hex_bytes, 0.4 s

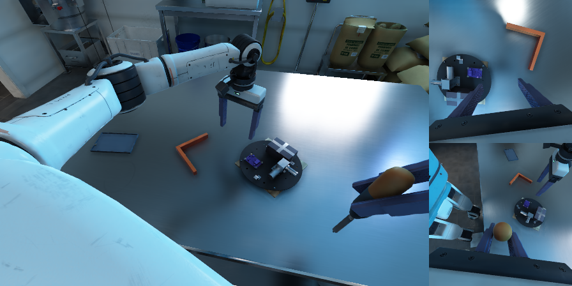R 252 313 160, -44 87 23, 46 0 89, 34. L 76 464 491, 0 100 1, -83 0 56, 99. Base. Head 33 48. Camera 1321, 0 74 67, 100 0 0

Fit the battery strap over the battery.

7AD7E47C67DB816845FFF7C57777FA8107F985639B8008019A7800800
